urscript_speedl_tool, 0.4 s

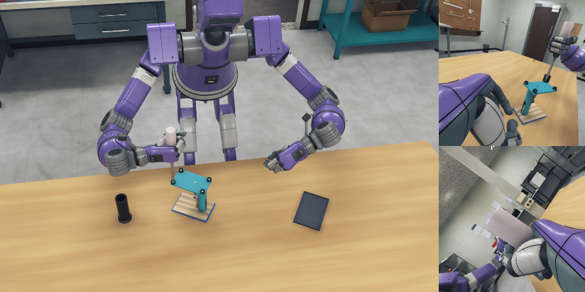R -90 1045 1056, 53 -1 85, 85 -2 -53, 0, tips 35 64 103, 20 37 69, 6 36 68, -9 33 63. L 192 1170 1059, -65 69 32, 51 9 85, 2, tips 18 -34 106, 18 -59 108, 6 -43 74, -10 -40 66. Base. Camera 1362, 2 72 69, 100 -3 0

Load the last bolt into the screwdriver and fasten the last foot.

speedl(in_tool([-0.009, 0.003, 0.003, 0.00, 0.00, 0.00]), a=5) # right
rq_move(255) # right
set_thumb([0.000, 0.000, 0.000]) # right
set_index([0.000, 0.000, 0.000]) # right
set_middle([0.000, 0.000, 0.000]) # right
set_ring([0.001, 0.002, 0.001]) # right
speedl(in_tool([0.000, 0.000, 0.000, 0.00, 0.00, 0.00]), a=5) # left
rq_move(248) # left
set_thumb([0.000, 0.000, 0.000]) # left
set_index([0.000, 0.000, 0.000]) # left
set_middle([0.000, 0.000, 0.000]) # left
set_ring([0.000, 0.000, 0.000]) # left
set_base([0.000, 0.000, 0.000])
